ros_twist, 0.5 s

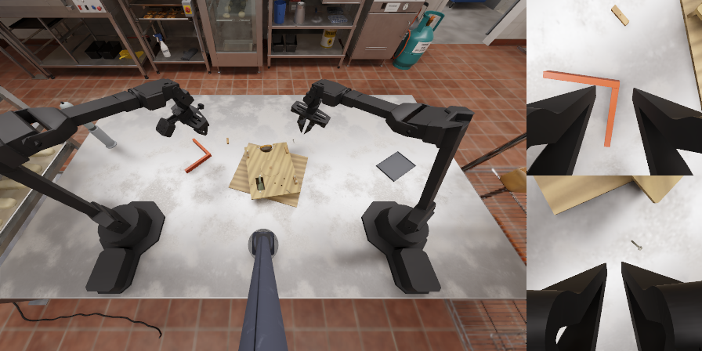R 451 -175 855, 4 4 -100, 57 82 5, 12. L 397 240 905, 14 -11 -98, -64 -77 -1, 30. Head 0 60. Camera -93 0 1412, 50 0 -87, 0 -100 0

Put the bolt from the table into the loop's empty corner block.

right_twist: {linear: {x: 0.015, y: 0.022, z: -0.026}, angular: {x: -0.06, y: 0.01, z: 0.70}}
right_gripper: {position: 0.012}
left_twist: {linear: {x: 0.000, y: 0.000, z: 0.000}, angular: {x: 0.00, y: 0.00, z: 0.00}}
left_gripper: {position: 0.030}
head: {pan: 0.00, tilt: 0.00}
